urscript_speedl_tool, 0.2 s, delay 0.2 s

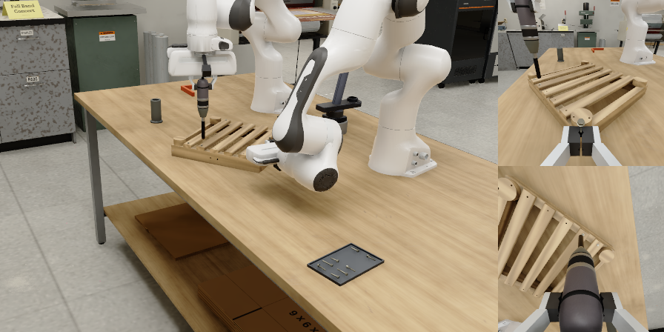R -129 412 1613, 0 100 0, -98 0 -20, 35. L 77 538 1467, -44 0 90, 90 -1 44, 2. Camera 658, 1 38 92, 100 -3 0

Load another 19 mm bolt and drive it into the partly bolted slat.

speedl(in_tool([0.151, -0.126, -0.076, 0.00, 0.00, -0.83]), a=5) # right
rq_move(255) # right
speedl(in_tool([0.000, 0.000, 0.000, 0.00, 0.00, 0.00]), a=5) # left
rq_move(255) # left
